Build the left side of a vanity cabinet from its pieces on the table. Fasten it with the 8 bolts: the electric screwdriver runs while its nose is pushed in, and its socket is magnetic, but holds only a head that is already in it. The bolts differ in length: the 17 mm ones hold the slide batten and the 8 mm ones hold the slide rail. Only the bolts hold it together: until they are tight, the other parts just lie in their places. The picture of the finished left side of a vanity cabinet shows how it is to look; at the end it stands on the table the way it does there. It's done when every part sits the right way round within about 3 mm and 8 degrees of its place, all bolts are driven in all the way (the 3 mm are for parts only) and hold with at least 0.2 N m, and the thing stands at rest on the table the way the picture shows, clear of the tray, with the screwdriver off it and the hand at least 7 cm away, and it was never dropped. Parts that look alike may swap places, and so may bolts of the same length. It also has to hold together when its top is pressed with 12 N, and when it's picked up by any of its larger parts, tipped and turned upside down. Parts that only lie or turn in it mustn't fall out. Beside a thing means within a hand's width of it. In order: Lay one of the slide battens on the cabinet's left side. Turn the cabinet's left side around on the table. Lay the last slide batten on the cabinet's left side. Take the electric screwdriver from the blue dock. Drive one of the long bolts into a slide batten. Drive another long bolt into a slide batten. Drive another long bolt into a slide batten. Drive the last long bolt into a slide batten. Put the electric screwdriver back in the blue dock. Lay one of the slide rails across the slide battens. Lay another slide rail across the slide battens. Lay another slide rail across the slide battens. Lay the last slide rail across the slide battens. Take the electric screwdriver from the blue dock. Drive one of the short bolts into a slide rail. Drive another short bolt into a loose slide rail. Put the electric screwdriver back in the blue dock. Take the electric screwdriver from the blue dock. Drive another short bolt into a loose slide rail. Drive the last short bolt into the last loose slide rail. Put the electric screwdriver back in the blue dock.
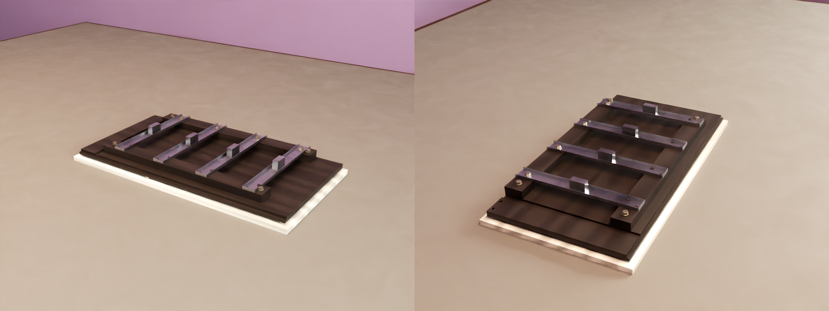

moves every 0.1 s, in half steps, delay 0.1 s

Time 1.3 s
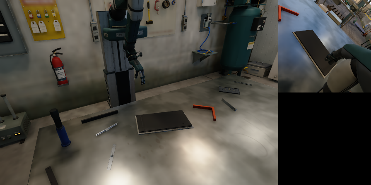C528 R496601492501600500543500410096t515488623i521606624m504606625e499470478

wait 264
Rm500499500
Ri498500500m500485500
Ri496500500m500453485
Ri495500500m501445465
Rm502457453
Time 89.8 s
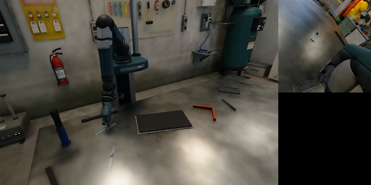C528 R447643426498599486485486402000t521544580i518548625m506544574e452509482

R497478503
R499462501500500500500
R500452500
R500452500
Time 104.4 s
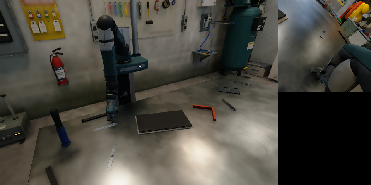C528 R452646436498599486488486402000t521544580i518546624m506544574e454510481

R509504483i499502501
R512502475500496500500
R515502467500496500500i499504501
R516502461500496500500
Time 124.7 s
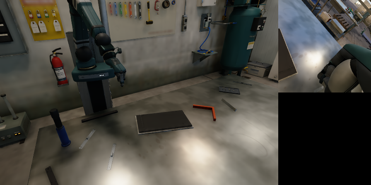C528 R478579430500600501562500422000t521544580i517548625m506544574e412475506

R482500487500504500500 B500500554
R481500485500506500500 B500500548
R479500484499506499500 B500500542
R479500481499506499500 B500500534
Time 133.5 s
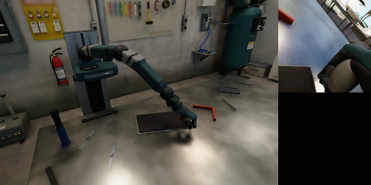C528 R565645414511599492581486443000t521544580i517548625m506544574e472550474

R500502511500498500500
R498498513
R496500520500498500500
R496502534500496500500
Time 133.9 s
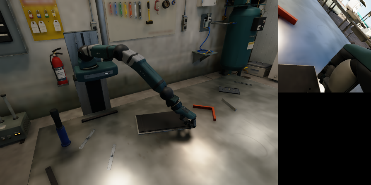C528 R564645417512599492582486444000t521544580i517550625m506544574e472548475

R495502548500494500500i500499500
R492506562500492500500
R490504569501492501500
R486506570501492501500i501494498
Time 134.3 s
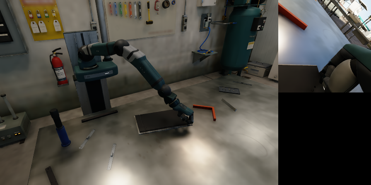C528 R563645429513599492585485449000t521544580i516552626m506544574e473541479

R483506570501492501500i501493498
R479504569501492501500i501493498
R475504570501492501500i501494498
R469504567501492501500i501493498
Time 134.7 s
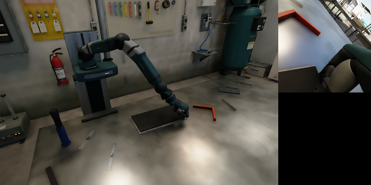C528 R559645442513599493587485453000t521544580i517552626m506544574e474533483

R467504567501492501500
R464504567501494501500
R462504565501494501500i501493497
R464504558501494501500
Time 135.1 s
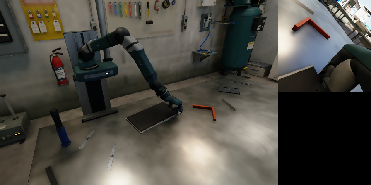C528 R552645455514599493589485457000t521544580i517546624m506544574e473525488

R466504551501494501500
R470502541i501495498
R473502533501496501500i501495498
R476502527
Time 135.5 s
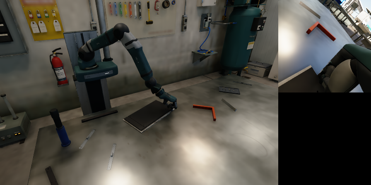C528 R547645462514599494590485460000t521544580i518545623m506544574e472521491

R481498521
R493492510
R500480500i500497499
R503462497
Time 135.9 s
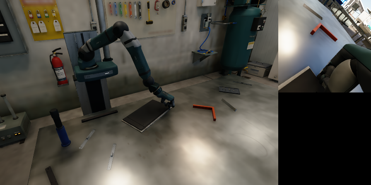C528 R545644464513599494591485460000t521543580i518543623m506544574e471518492

R500450497i500501500
R499450499i500502501
R501460499
R501480499
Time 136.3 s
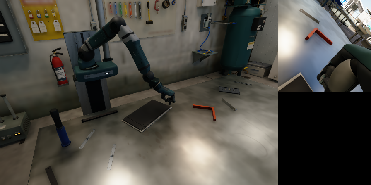C528 R545633464513599494590485460000t521544580i518545624m506544574e468511494

R500494500i499502501
Ri499502501
hold
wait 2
Ri500501500
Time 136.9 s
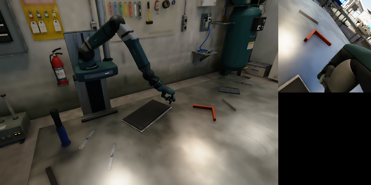C528 R545633464513599494590486460000t521544580i517547624m506544574e467511494

hold
hold
Ri500499500
Ri500498500
Ri500499500
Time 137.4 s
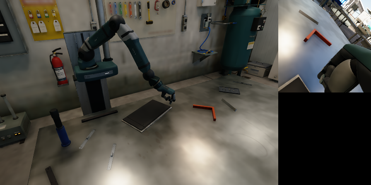C528 R545633464513599494590486460000t521544580i517547624m506544574e467511494

Ri500501500
hold
hold
hold
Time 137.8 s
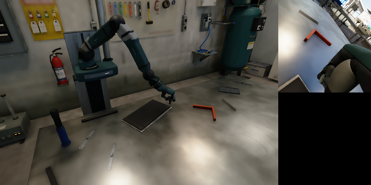C528 R545633464513599494590486460000t521544580i518546624m506544574e467511494

Ri500502501
hold
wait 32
R499500496
R497500473500504500500
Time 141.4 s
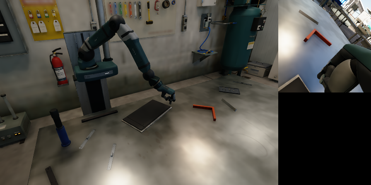C528 R545633464513599494590486460000t521544580i518548625m506544574e467511494

R493500449500508500500
R490498422499514499500
R486496406499516499500
R478498397497518497500
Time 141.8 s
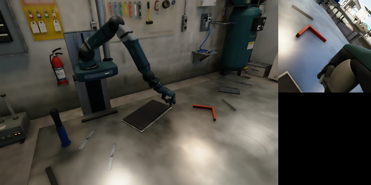C528 R543633449513599493587485452000t521544580i518548625m506544574e466513488

R474500399497518497500
R471502399497518497500
R467502400499518499500
R464502400497518497500
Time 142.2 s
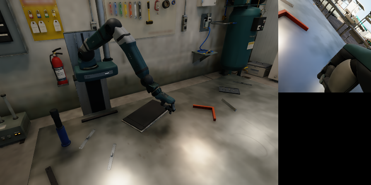C528 R539633431514599490580483443000t521544580i518548625m506544574e462516479

R460502401497518497500
R457500404497516497500
R452496405497516497500
R451500406499516499500
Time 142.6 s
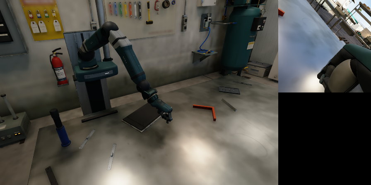C528 R529633408514598487571480433000t521544580i518548625m506544574e458519471

R449504408499516499500
R447504410497516497500
R442500412497516497500
R441498410496516498500
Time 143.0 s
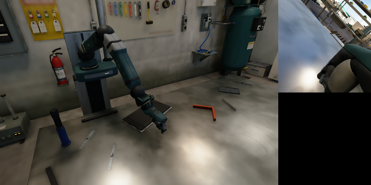C528 R520634392514598484564479426000t521544580i518548625m506544574e452523463

R441500410497516500500
R435506413497516500500
R432506413496516498500
R429506415497516497500
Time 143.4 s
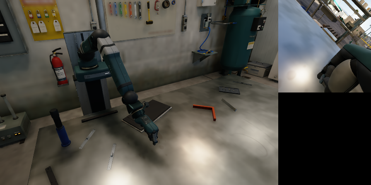C528 R506634372513597481554477419000t521544580i518548625m506544574e446528456

R428502417499516499500
R425502422497516500500
R421502426496516498500
R418504429496516498500
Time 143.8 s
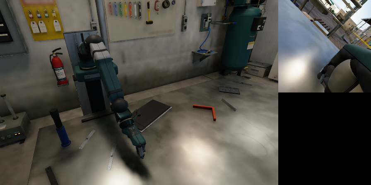C528 R493635357511597479545476414000t521544580i518548625m506544574e439533450

R416506431497516500500
R415504435497514500500
R412498440497514500500
R410496444497516500500
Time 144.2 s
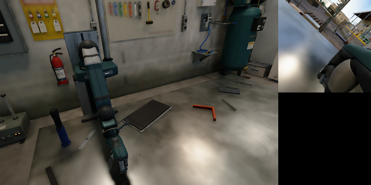C528 R473636342509597475534474410000t521544580i518548625m506544574e431538445

R410496444496516498500
R413498447497514500500
R414498449497514500500
R411498452497514500500
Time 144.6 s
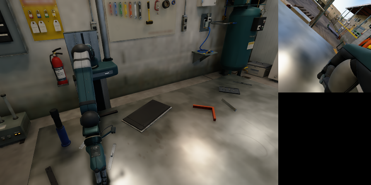C528 R457635332507596473525472407000t521544580i518548625m506544574e423542441

R404500453497514500500
R400500451497516500500
R398502453497516500500
R407502458497514500500
